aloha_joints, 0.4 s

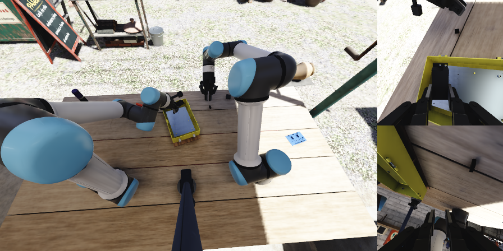R joints 9 35 76 59 81 -16, 514 -170 144, -79 4 -62, 20 -93 -32, 21. L joints 27 5 132 171 85 -40, 454 45 154, 45 -33 -83, -86 -42 -30, 27. Camera -94 -4 847, 50 -3 -87, -6 -100 0
[0.470, 0.092, 2.308, 2.992, 1.480, -0.696, 0.32, 0.163, 0.617, 1.318, 1.035, 1.407, -0.282, 0.24]

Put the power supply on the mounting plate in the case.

[0.466, 0.151, 2.041, 2.341, 1.553, -0.791, 0.02, 0.216, 0.539, 1.437, 1.431, 1.617, -0.104, 0.24]
